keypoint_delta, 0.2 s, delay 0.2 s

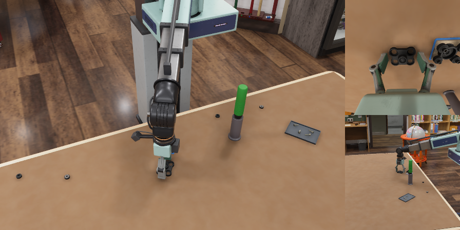R -24 868 733, 1 100 0, 22 0 98, 72. Base. Camera 879, 0 66 75, 100 0 0

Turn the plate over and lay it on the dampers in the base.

R501500501504500516498500482
